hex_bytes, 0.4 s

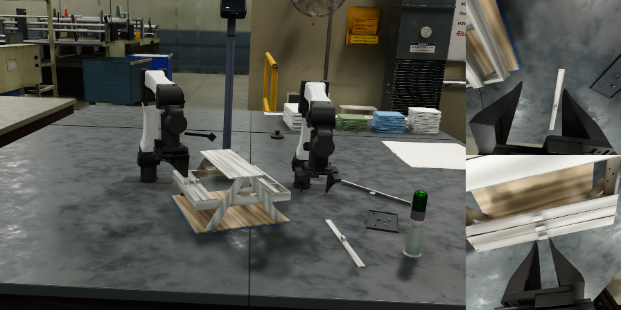R -139 450 1382, 2 100 -7, 35 -7 -93, 23. L 267 478 1344, 1 100 1, 100 -1 -5, 75. Camera 589, 1 27 96, 100 -3 0

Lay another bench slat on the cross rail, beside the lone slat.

8007FF7DE7E7800800B25800800800800800800000
